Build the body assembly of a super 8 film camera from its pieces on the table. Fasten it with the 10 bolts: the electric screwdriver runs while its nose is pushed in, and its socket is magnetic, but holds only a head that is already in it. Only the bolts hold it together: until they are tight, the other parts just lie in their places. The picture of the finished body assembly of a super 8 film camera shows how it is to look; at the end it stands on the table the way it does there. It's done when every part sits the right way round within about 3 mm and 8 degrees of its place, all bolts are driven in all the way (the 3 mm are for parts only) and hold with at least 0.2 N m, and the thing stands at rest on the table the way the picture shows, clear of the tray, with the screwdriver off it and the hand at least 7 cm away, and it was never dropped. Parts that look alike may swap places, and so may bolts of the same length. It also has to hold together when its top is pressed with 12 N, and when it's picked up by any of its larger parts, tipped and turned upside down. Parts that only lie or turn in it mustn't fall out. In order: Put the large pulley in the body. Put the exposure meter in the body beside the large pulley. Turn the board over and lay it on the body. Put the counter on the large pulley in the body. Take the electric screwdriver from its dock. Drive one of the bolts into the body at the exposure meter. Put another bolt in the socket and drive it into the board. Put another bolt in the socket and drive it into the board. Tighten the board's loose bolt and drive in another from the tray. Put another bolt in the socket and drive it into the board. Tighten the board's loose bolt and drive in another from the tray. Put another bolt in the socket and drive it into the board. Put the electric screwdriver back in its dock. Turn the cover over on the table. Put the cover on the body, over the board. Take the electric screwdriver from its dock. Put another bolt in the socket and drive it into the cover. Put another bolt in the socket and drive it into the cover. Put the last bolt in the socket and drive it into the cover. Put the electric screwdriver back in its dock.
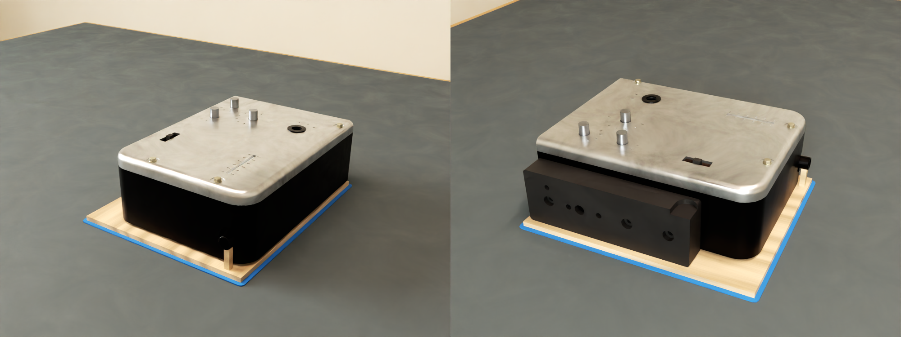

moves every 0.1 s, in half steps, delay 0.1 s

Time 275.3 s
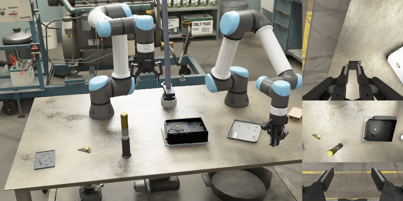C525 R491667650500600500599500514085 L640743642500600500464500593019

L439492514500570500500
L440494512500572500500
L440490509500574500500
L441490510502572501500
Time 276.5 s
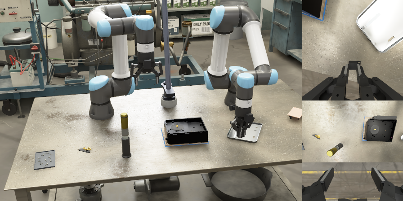C525 R491667650500600500599500514085 L603737651500600500593500536019

L442494513502572501500
L441492515502572501500
L441492515500572500500
L442490513500572500500
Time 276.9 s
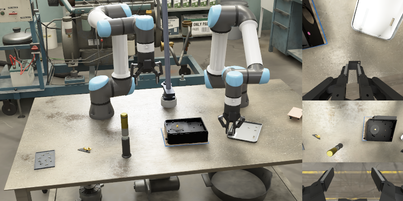C525 R491667650500600500599500514085 L588735655500600500597500475019

L442490513500572500500
L440490512499572502500
L440490512500572503500
L443492514502572501500
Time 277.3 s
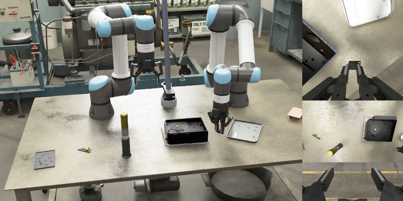C525 R491667650500600500599500514085 L576733657500600500569500428019

L445494516500572500500
L445492516500572500500
L443492514500570500500
L442492513499570502500
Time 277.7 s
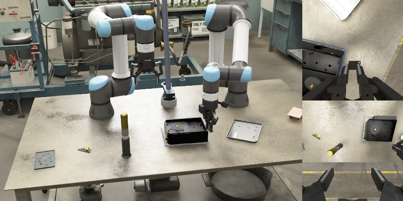C525 R491667650500600500599500514085 L563731661500600501522500402019

L442490513499572502500
L441490515500572500500
L439492516500572500500
L438492515502572501500
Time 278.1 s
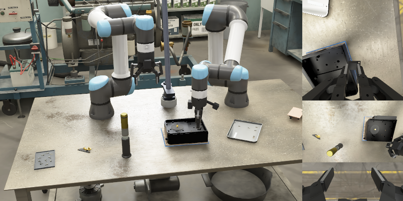C525 R491667650500600500599500514085 L550729664501600500468500405019

L439490516502572501500
L443486514500570500500
L443486514499570502500
L442488513499572502500
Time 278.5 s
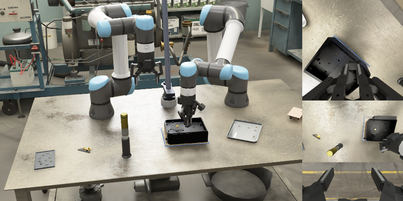C525 R491667650500600500599500514085 L537726667501600500423501436019

L443494512500572500500
L441502510500572500500
L451520511502560501500
L471538508500536503500
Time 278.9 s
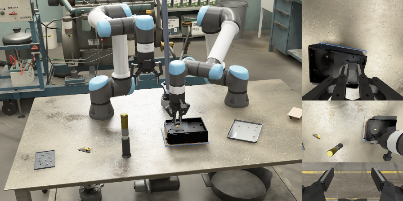C525 R491667650500600500599500514085 L525727670501600500402501483019

L488546503499516502500
L494538501
L497526500
L500510500500500500500
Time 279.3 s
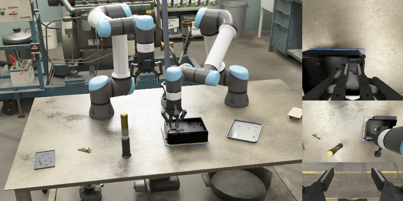C525 R491667650500600500599500514085 L523735670500600500401500490019

hold
hold
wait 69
L500508500
L500518500
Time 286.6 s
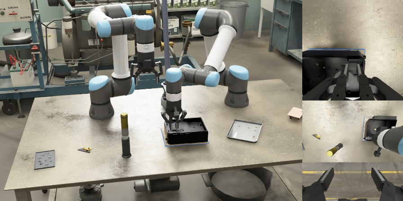C525 R491667650500600500599500514085 L523736670501600500401501490019

L499524502502502501500
L497524500
L498516499
hold
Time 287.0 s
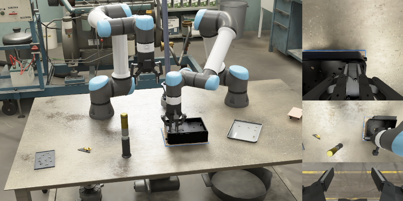C525 R491667650500600500599500514085 L523741670500600501400500491019

hold
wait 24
L502502501
hold
L500504500
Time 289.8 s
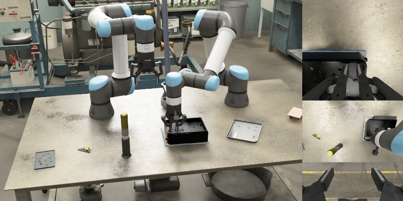C525 R491667650500600500599500514085 L523741671500600501400500491019

L500504500
L499504502
L500500500
hold
hold
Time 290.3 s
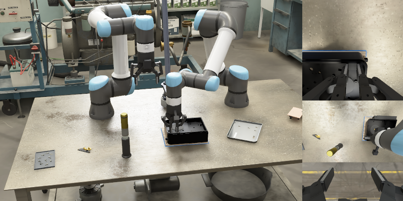C525 R491667650500600500599500514085 L523741670500600501400500491019

hold
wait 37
L500500500500500500515
L500500500500500500506
hold
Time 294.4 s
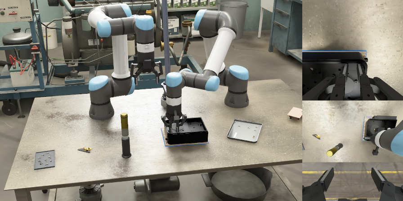C525 R491667650500600500599500514085 L524741670500600501400500491032

hold
L499500502
hold
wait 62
L499490502
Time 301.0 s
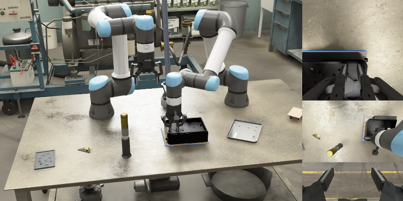C525 R491667650500600500599500514085 L523741670500600501400500491024

L499474502
L500454503500498500500
L508440503
L532454507500490500500
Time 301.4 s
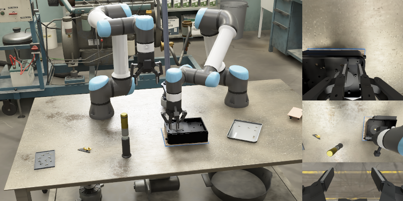C525 R491667650500600500599500514085 L524733671500600500401500490025

L566478513500480500540
L587498519500474500540
L589502518500472500540
L592504518501472498520
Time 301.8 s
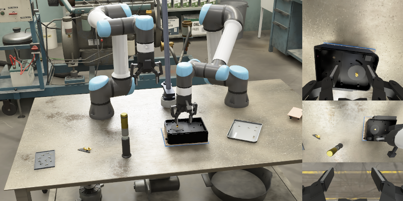C525 R491667650500600500599500514085 L541730674500600500404500472073

L596504516501472498500
L599504519501470498500
L598506520501472498500
L598506520501472498500
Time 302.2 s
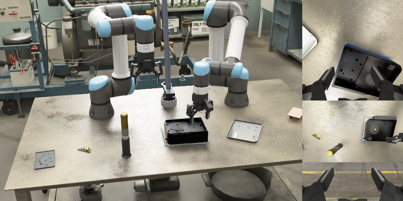C525 R491667650501600500599500514085 L559731678499600500411500454083

L597508519501470498500
L594506519501470498500
L592504518501472498500
L595502518501472498500
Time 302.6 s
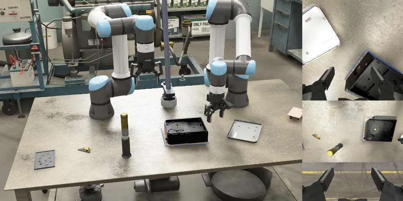C525 R491667650501600500599500514085 L583732682499600501425500434083

L595504520501472498500
L595504520500472497500
L598506520500472497500
L600506521501472498500
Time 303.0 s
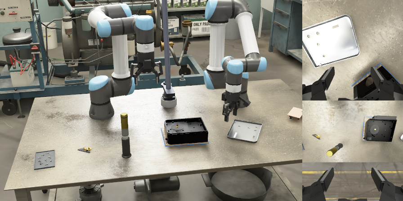C525 R491667650500600500599500514085 L603733687499600500440499420083

L601506520501472498500
L599502519501472498500
L598500520501470498500
L596498523501468498500
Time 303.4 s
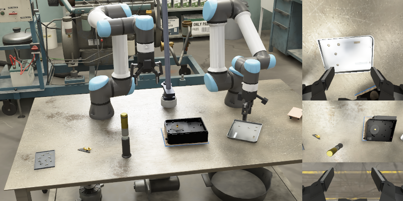C525 R491667650501600500599500514085 L622734691498600500456499410083

L595498530501468498500
L592500535501466498500
L592504541503464500500
L586506546503462500500
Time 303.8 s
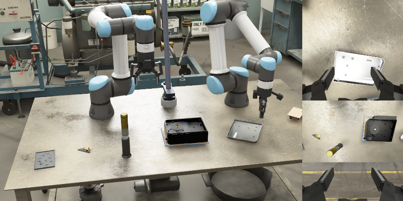C525 R491667650501600500599500514085 L645734699497600500484500401083

L582506551502460501500
L578506555503458502500
L579506558503456502500
L580506559503456502500
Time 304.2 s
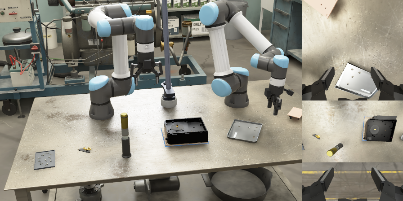C525 R491667650501600500599500514085 L662735710495600500515501401083

L579508558503456502500
L580506557503456502500
L581506555503456502500
L581506555502456504500
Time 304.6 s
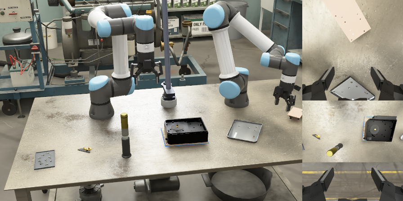C525 R491667650501600500599500514085 L677737721492600499543503410083

L580508559500456503500
L582506561500456503500
L584504558500456503500
L578504550500460503500
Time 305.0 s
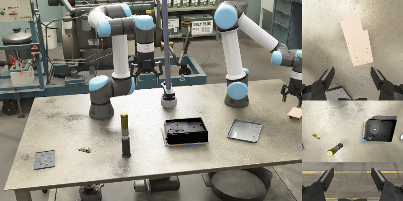C525 R491667650501600500599500514085 L697738735489599495573505432083

L564510542502466501500
L542516527502476501500
L520522513
L508518503501498498500
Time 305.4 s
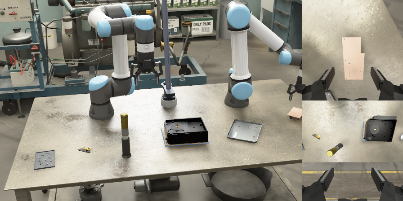C525 R491667650500600500599500514085 L707741742488599493584506446083

L500510500
hold
hold
hold
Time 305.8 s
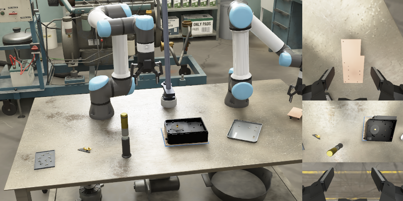C525 R491667650500600500599500514085 L707743742489599494584506446083

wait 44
L501510498
L502522497
L500538497
L497548498
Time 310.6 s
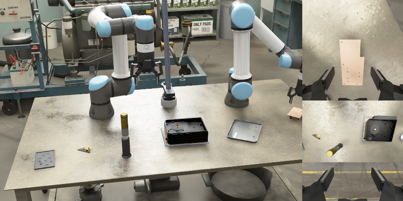C525 R491667650500600500599500514085 L707747741489599494584506446083

L496544499
L496532499
L497516500
L497506500
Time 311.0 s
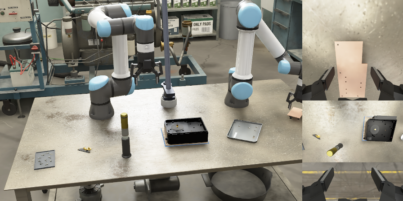C525 R491667650500600500599500514085 L706754741488599494584506446083

hold
hold
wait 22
L500500500500500500469
hold
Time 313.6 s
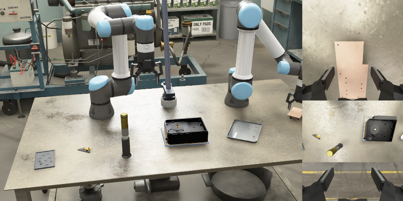C525 R491667650500600500599500514085 L706754741489599494584506446083

hold
hold
hold
hold
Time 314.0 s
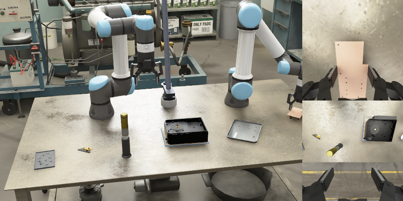C525 R491667650500600500599500514085 L706754741489599494584506446069

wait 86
R507502498498498499500 L500494500
R522504491495494496500 L500478500
R542510485492488491500 L491462495500502503500
R566516477485480486500 L471450485497504510500
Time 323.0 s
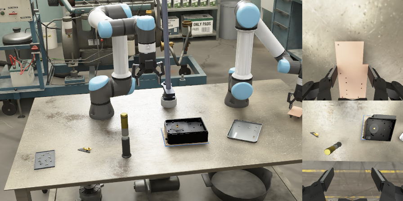C525 R495668648502600497599498517085 L706751741489599494584506446069

R579520473481474483500 L450454474495508519500
R585520472479470481500 L431464462494514528500
R590522476477468480460 L416474455493516535500
R589522486474468478460 L411478454492516537500
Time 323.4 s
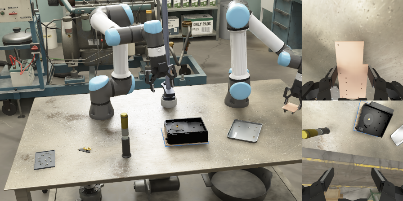C525 R514672642518597484591490540081 L691742733471595492576518438069

R594524496474466478460 L410478456494514538500
R598522504473466476479 L411474459494514538500
R599522513471466478500 L411476462494514538500
R597522522471464478500 L411478464495512539500
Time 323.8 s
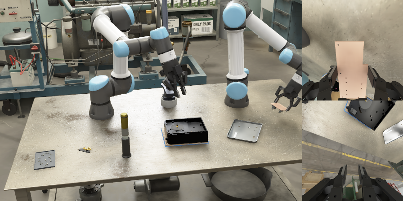C525 R535677642537589473576487564030 L672737724447584493562533429069

R594522529470462477500 L409478468497512540500
R588522540470462477500 L408472469498510539500
R582522551469462478500 L406468475499510540500
R575524560469464478500 L407468479501510541500
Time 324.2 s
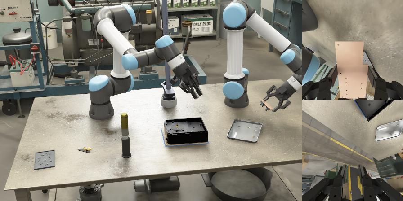C525 R554682650558576469554494584030 L652731718425566497545548425069

R567526570467464477500 L409470483503510542500
R558526575467464477500 L411472487504508544500
R550528579467464480500 L410472489507506543500
R545522585469466481500 L409468490510506543500
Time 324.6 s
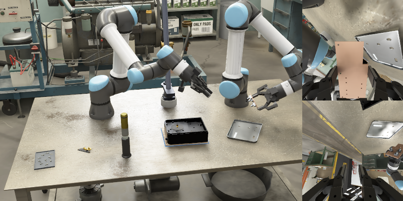C525 R567687666576558470530510595030 L632725715409541505523561424069

R539520591470468480500 L407464489513506545500
R532522596470468480500 L407464486516506548500
R524524597471470482500 L410464486522504547500
R516520598471472482500 L414462484527502546500
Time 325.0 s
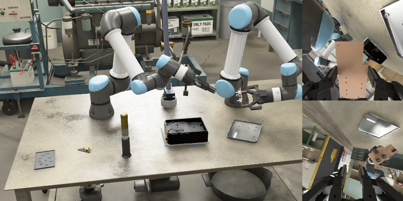C525 R574692686588541477511529595030 L612717713401509513498574433069

R510518591473474482500 L419462481529502545500
R505516582477476484500 L429464481528502539500
R502512567481480488500 L444470484525500530500
R500508546487486490500 L461478488520500520500
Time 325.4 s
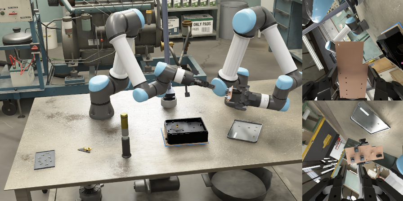C525 R575695704595528485500545589030 L596709709403480513476582449069

R500504526492492494500 L478488493512500514500
R501502511 L490496497
hold
R500500500
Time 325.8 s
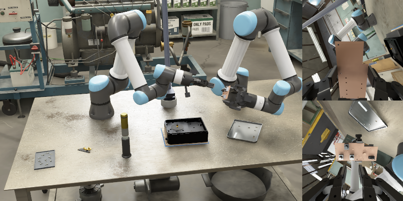C525 R575695707596525487499549587030 L593708708404473512471583453069

hold
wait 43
R512502497
R525504494
R532508492
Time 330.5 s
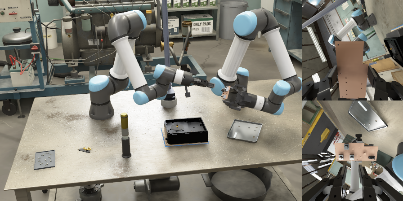C525 R577696707596525488498548587030 L593708708404473512471583453069

R535510491
R537512491
R535512494
R529510495500500500500
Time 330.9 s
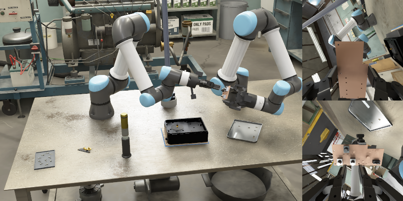C525 R585698705596526488498548588030 L593708708404473512471583453069

R522506494
R517506498
R514504501
R507502500500500500500
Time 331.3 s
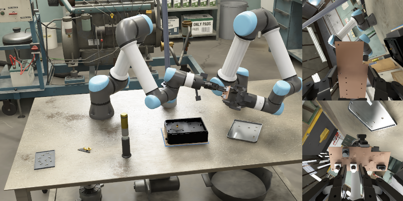C525 R589699704596526488498548588030 L593708708404473512471583453069

hold
hold
R500500500
hold
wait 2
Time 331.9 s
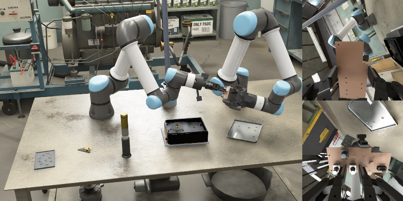C525 R590700704596526488498548588030 L593708708404473512471583453069

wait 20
R500500500500500500470
hold
hold
hold
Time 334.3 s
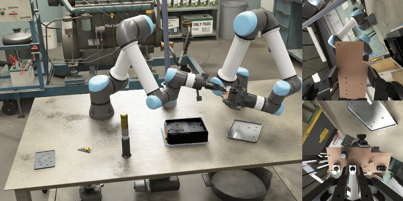C525 R590700704596526488498548588015 L593708708404473512471583453069

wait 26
L500500500500500500517
hold
hold
hold
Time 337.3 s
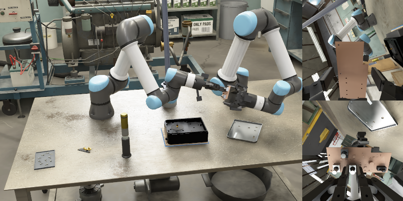C525 R590700704596526488498548588015 L593708708404473512471583453086

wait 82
R494498501
R482494501
R466492502
R450488502499500502500
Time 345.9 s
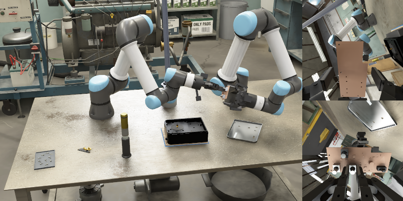C525 R587699704596526488498548588015 L593708708404473512471583453086

R449492494494498511500
R471510472481496531500
R490528457469492550500
R496536456465488559500
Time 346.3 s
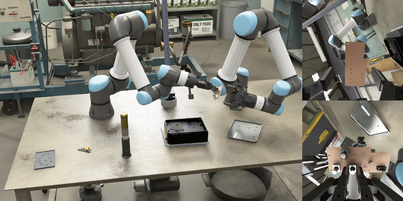C525 R579699702593534487492554584015 L593708708404473512471583453086

R490536464466482560500
R478538476469476560500
R467538484472470559500
R458536493476466557500
